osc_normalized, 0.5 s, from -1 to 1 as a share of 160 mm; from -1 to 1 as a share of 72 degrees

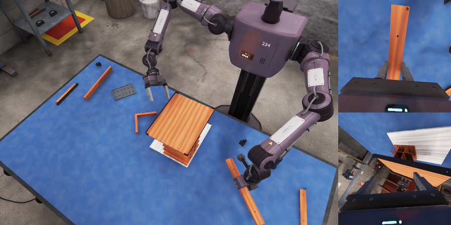R 486 -338 225, 56 66 -50, -81 32 -49, 104. L 636 214 109, 0 -11 -99, -80 60 -7, 34. Base. Camera 1067 143 1186, -46 -33 -83, -55 84 -4

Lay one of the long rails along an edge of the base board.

[0.092, 0.670, 0.233, 0.057, -0.082, 0.175, 0.04, -0.215, -0.154, 0.466, -0.359, -0.027, -0.039, 0.56, 0.000, 0.000, 0.000]
